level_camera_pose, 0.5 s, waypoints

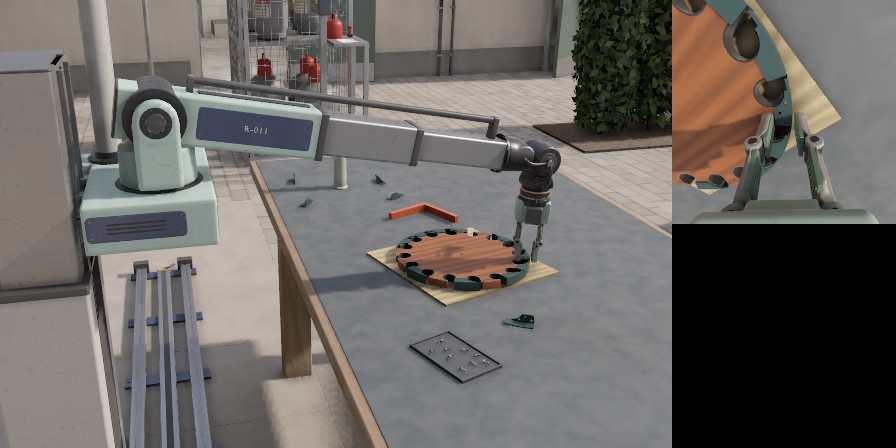R 431 687 1554, -4 100 0, 99 4 -15, 24. Base. Camera 728, 0 37 93, 100 1 0
R608672639496600500599504485024 B500500500

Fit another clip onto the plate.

R608666638496600498599504485024
